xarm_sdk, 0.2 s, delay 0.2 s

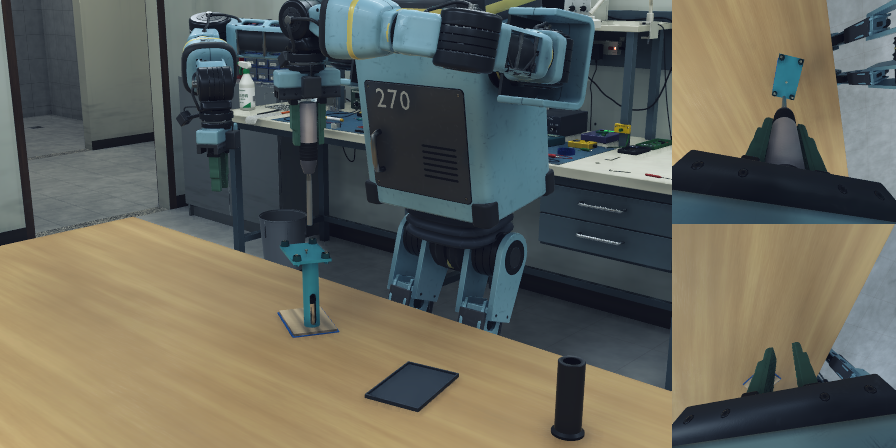R 366 -289 232, 0 0 -100, -87 -50 0, 24. L 396 21 369, -1 0 -100, -87 49 0, 32. Base. Camera 1469 1200 650, -67 -69 -27, -72 70 -1
right.set_servo_cartesian([365.8, -289.1, 231.6, 179.9, 0.0, -59.9])
right.set_gripper_position(186)
left.set_servo_cartesian([395.6, 21.4, 369.0, 179.8, -0.4, -119.6])
left.set_gripper_position(248)
base.move(0.0, 0.0, 0.0)

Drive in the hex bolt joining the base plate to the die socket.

right.set_servo_cartesian([365.7, -289.1, 231.7, 179.9, 0.0, -59.9])
left.set_servo_cartesian([397.6, 23.7, 340.2, 179.8, -0.4, -119.7])
left.set_gripper_position(0)
base.move(-0.1, 0.1, 0.0)
